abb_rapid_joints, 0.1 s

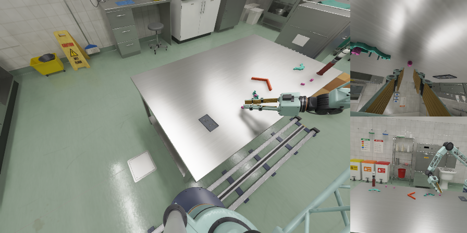R joints 8 53 103 63 69 -155, 753 180 53, -13 85 -50, -99 -15 0, 36. Torso joints 8. Base. Head 38 56. Camera 36 253 666, 44 35 -83, 62 -79 0
MoveAbsJ [8.0,52.6,103.4,62.8,69.2,-155.2], vmax, fine, tool0;
g_MoveTo 35.8;
Set_torso [8.3];
Set_base [0.0,0.0,0.0];
Set_head [38.1,55.8];

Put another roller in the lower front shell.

MoveAbsJ [8.0,54.0,103.2,63.1,68.5,-156.3], vmax, fine, tool0;
Set_base [0.0,-0.1,0.0];
